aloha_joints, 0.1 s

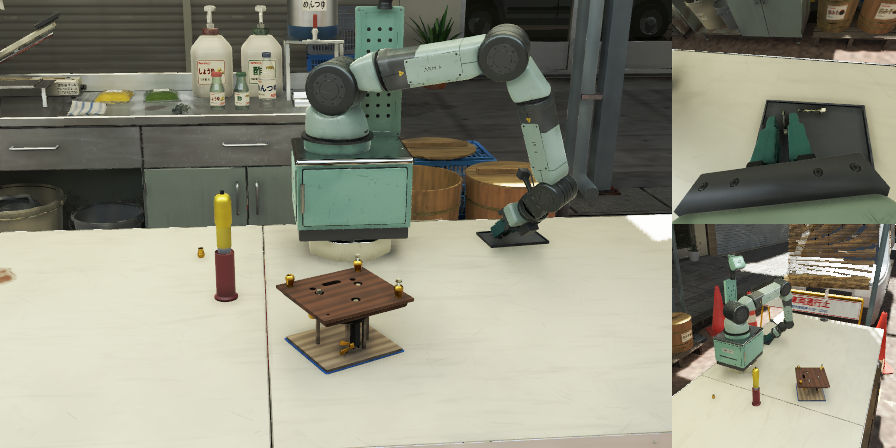R joints -66 70 8 94 34 57 20, -13 366 26, -71 -29 -64, -38 93 0, 17. Camera 1838 -210 707, -94 9 -33, 9 100 1
[-1.156, 1.227, 0.147, 1.639, 0.587, 1.000, 0.356, 0.18]

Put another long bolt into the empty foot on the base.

[-1.156, 1.237, 0.147, 1.632, 0.586, 0.997, 0.354, 0.18]
